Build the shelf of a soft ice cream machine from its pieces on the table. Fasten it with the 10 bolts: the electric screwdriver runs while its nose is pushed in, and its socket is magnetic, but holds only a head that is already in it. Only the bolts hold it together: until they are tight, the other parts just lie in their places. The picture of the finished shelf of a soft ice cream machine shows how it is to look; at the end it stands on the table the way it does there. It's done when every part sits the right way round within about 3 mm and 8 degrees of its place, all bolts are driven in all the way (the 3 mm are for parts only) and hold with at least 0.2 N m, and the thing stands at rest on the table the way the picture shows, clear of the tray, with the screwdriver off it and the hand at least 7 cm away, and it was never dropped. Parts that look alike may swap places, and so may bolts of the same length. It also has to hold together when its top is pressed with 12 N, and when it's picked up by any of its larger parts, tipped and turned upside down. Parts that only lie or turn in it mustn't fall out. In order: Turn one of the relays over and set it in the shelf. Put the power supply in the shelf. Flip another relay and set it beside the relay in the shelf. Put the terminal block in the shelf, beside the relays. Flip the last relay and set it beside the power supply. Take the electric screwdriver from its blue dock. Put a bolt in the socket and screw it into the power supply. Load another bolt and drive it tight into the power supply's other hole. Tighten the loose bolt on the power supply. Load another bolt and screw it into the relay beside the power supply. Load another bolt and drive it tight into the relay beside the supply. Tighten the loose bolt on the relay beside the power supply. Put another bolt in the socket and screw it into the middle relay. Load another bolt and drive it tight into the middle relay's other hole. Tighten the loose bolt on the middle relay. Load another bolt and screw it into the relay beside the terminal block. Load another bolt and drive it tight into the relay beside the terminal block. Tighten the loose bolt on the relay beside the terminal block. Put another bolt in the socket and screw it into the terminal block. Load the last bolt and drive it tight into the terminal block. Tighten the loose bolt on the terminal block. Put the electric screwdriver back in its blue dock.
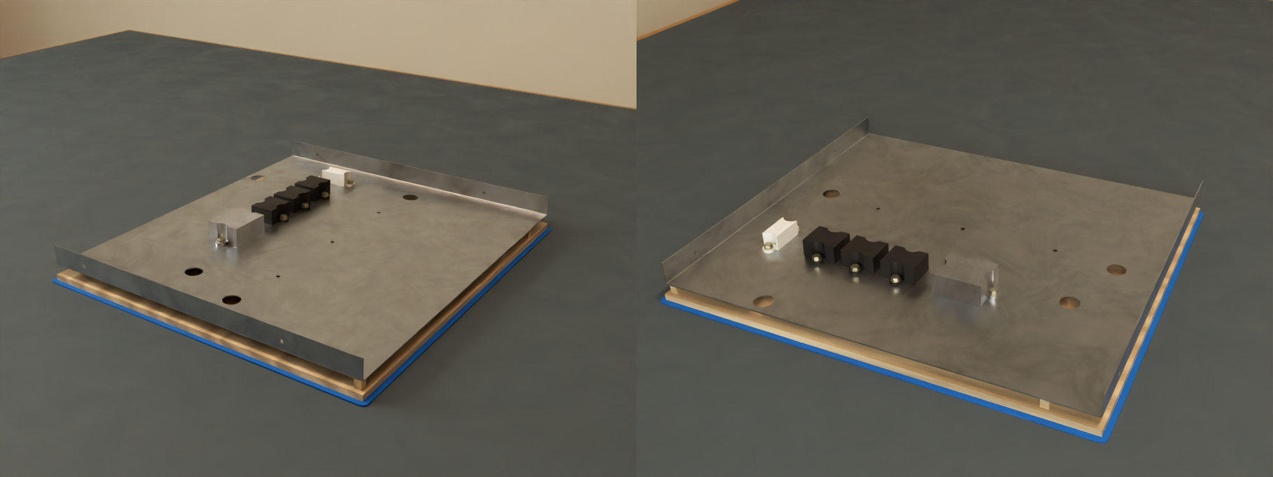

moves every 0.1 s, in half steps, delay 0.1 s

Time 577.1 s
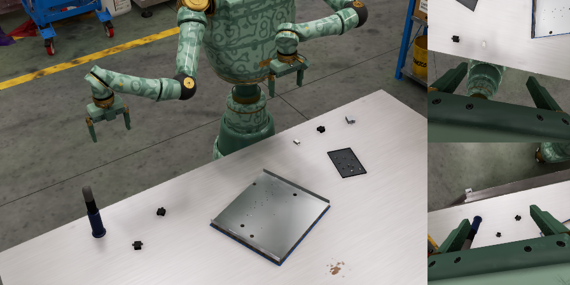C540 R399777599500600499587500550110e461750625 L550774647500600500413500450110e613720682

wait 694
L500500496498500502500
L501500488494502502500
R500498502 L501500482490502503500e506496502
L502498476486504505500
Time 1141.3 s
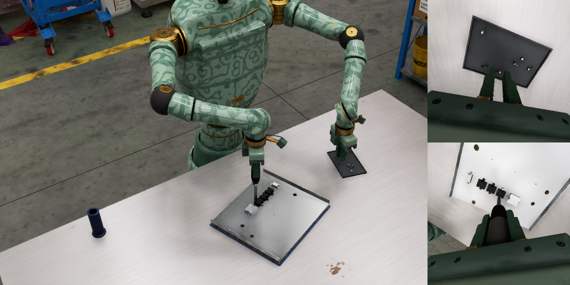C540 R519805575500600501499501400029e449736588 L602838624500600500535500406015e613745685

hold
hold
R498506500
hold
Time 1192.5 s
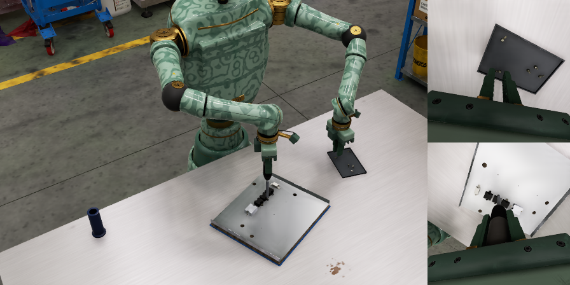C540 R529803576501600501500501400029e459734589 L600838632500600500542500409015e618749693

R500502502
R500504502
R498504502
R498504500
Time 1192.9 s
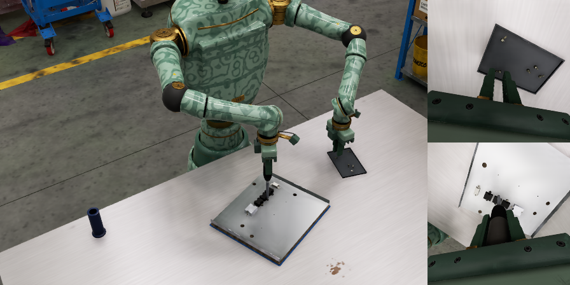C540 R529804576501600501500501400029e459735589 L600838632500600500542500409015e618749693

R500504500
R500502502
hold
hold
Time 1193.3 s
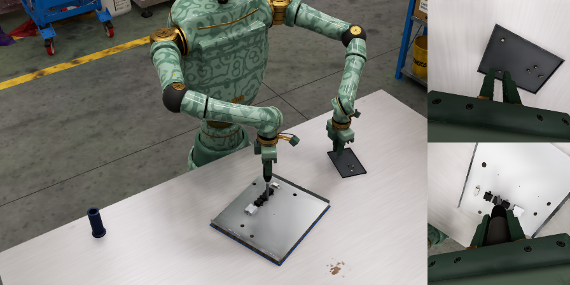C540 R529805576501600501500501400029e459735589 L600838632500600500542500409015e618749693

hold
hold
hold
hold
hold
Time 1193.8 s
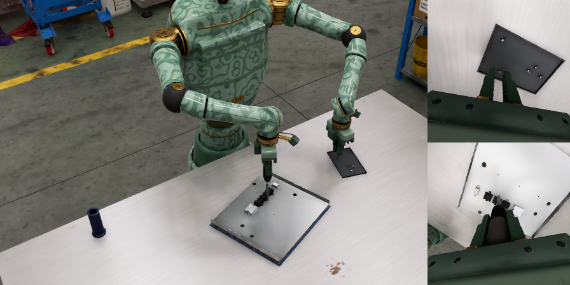C540 R529805576501600501500501400029e459735589 L600838632500600500542500409015e618749693

hold
hold
hold
hold
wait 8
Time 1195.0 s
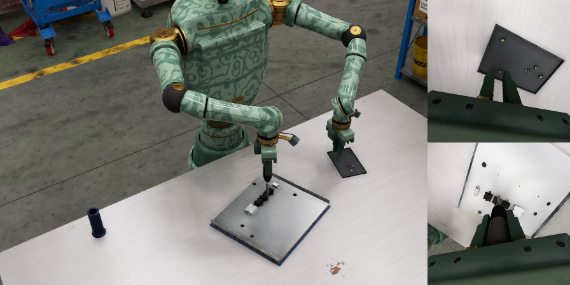C540 R529805576501600501500501400029e459735589 L600838632500600500542500409015e618749693

hold
hold
hold
hold
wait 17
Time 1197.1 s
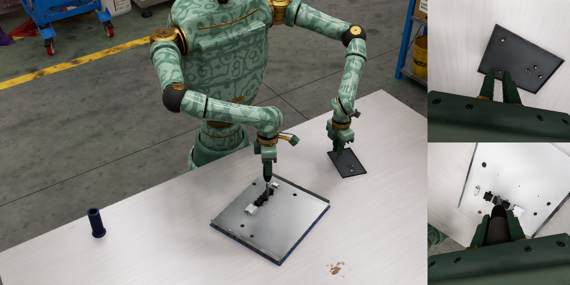C540 R529805576501600501500501400029e459735589 L600838632500600500542500409015e618749693

hold
hold
hold
hold
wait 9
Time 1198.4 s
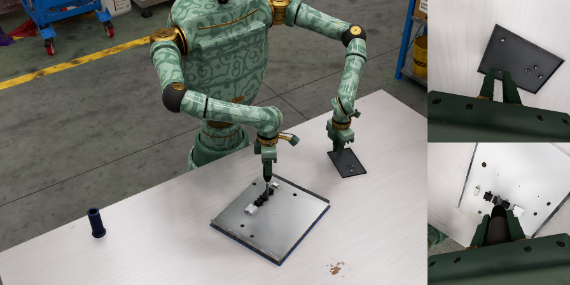C540 R529805576501600501500501400029e459735589 L600838632500600500542500409015e618749693

R500502500
R500506500
R500508502
R500508500
R500508500
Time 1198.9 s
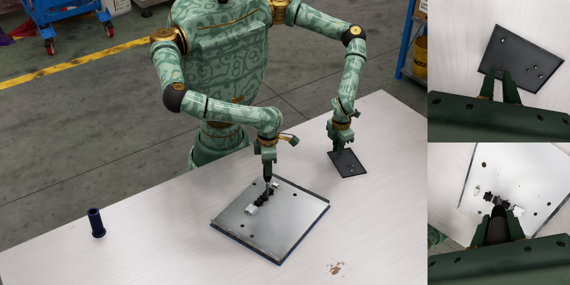C540 R529805576501600501500501400029e459736589 L600838632500600500542500409015e618749693

hold
hold
hold
hold
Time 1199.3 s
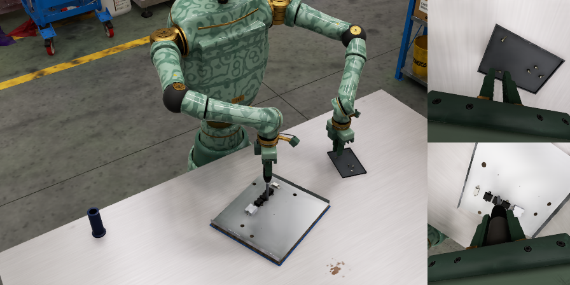C540 R529806576501600501500501400029e459736589 L600838632500600500542500409015e618749693

hold
hold
L500500500
L498506500
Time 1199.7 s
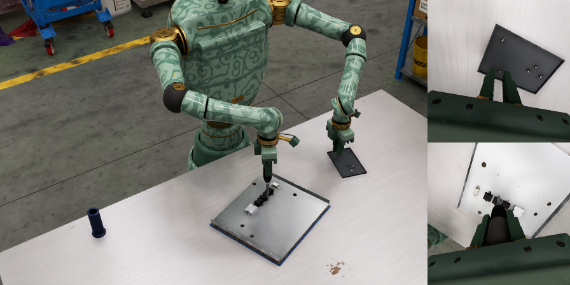C540 R529806576501600501500501400029e459736589 L600838632500600500542500409015e618749693

L496514498
L494518498
L494518498500502500500
L496514500
